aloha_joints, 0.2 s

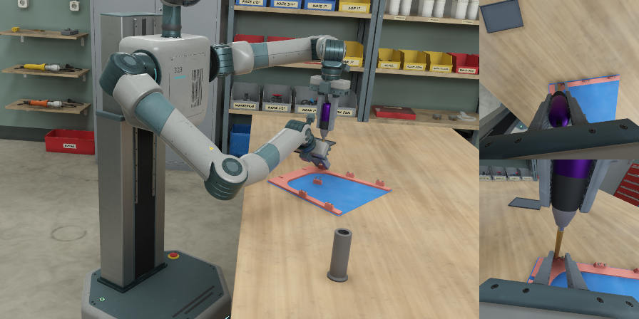R joints 57 2 -76 97 -123 52 1, 494 313 28, 5 79 -61, 100 -6 0, 28. L joints 101 61 -90 124 -80 96 -29, 486 316 167, 0 1 -100, 100 -6 0, 34. Torso joints 591. Base. Camera 1167 -1331 632, -50 80 -33, 84 54 6
[1.769, 1.058, -1.574, 2.161, -1.403, 1.668, -0.513, 0.27, 0.997, 0.028, -1.327, 1.694, -2.144, 0.914, 0.016, 0.22, 0.591, 0.000, 0.000, 0.000]

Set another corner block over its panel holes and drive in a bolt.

[1.765, 1.059, -1.577, 2.164, -1.410, 1.664, -0.512, 0.00, 0.998, 0.026, -1.329, 1.691, -2.145, 0.918, 0.016, 0.00, 0.590, 0.000, 0.000, 0.000]
